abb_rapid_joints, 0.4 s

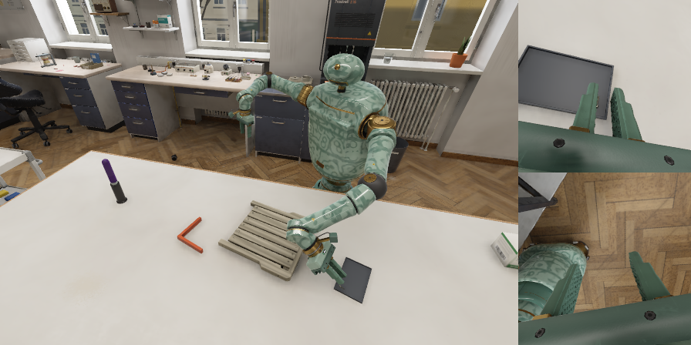R joints 133 80 -125 120 -119 100 -3, 412 -391 151, 0 0 -100, 17 -98 0, 58. L joints 87 43 -101 55 106 -134 6, 516 542 60, -40 70 -60, 86 50 1, 17. Torso joints 248. Base. Camera 977 821 823, -39 -71 -58, -88 47 0
T_ROB_R: MoveAbsJ [132.9,80.0,-125.4,119.9,-118.8,100.3,-2.7], vmax, fine, tool0;
T_ROB_R: g_MoveTo 57.6;
T_ROB_L: MoveAbsJ [87.3,42.5,-101.3,55.5,105.6,-133.7,6.3], vmax, fine, tool0;
T_ROB_L: g_MoveTo 17.1;
Set_torso [248.0];
Set_base [0.0,0.0,0.0];

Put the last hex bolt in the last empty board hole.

T_ROB_L: MoveAbsJ [83.1,38.2,-102.2,47.6,99.9,-130.0,1.8], vmax, fine, tool0;
